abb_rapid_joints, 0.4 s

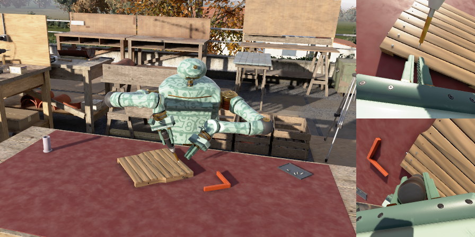R joints 123 39 -89 96 -103 95 -136, 587 -123 177, 11 31 -94, -22 -92 -33, 32. L joints 94 36 -88 126 59 -62 -114, 517 -19 67, 45 -63 -64, -80 -60 3, 9. Torso joints 148. Base. Camera 2092 -129 826, -94 3 -33, 2 100 3
T_ROB_R: MoveAbsJ [122.6,38.7,-89.1,96.1,-102.8,95.3,-136.4], vmax, fine, tool0;
T_ROB_R: g_MoveTo 31.8;
T_ROB_L: MoveAbsJ [94.1,35.7,-87.7,126.5,59.0,-61.8,-114.2], vmax, fine, tool0;
T_ROB_L: g_MoveTo 8.7;
Set_torso [148.3];
Set_base [0.0,0.0,0.0];

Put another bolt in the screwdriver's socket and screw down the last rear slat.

T_ROB_R: MoveAbsJ [132.1,27.8,-99.0,89.3,-116.1,101.0,-135.5], vmax, fine, tool0;
T_ROB_R: g_MoveTo 0.0;
T_ROB_L: MoveAbsJ [99.5,49.5,-88.3,129.9,76.6,-61.7,-117.1], vmax, fine, tool0;
T_ROB_L: g_MoveTo 10.9;
